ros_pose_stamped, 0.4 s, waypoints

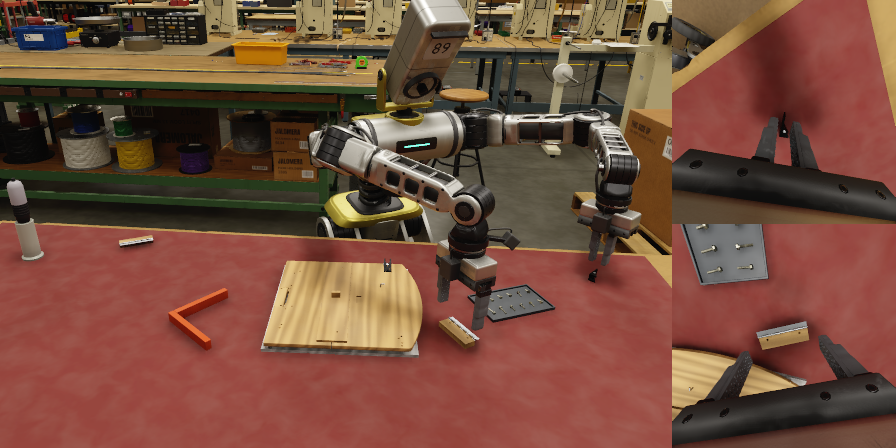R 579 -170 61, 0 0 -100, 100 7 0, 91. L 509 251 48, -1 0 -100, 95 32 0, 18. Base. Camera 1275 -713 628, -84 35 -42, 39 92 0
right_pose: {position: {x: 0.5791, y: -0.1698, z: 0.0609}, orientation: {x: 0.681, y: 0.732, z: -0.001, w: 0.001}}
right_gripper: {position: 0.0906}
left_pose: {position: {x: 0.5092, y: 0.2512, z: 0.0480}, orientation: {x: -0.585, y: -0.811, z: 0.002, w: 0.002}}
left_gripper: {position: 0.0177}
base: {forward: 0.0000, left: 0.0000, turn_left: 0.000}

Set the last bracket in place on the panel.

left_pose: {position: {x: 0.5099, y: 0.2516, z: 0.0147}, orientation: {x: -0.582, y: -0.813, z: 0.001, w: 0.000}}
base: {forward: -0.0001, left: -0.0001, turn_left: 0.000}
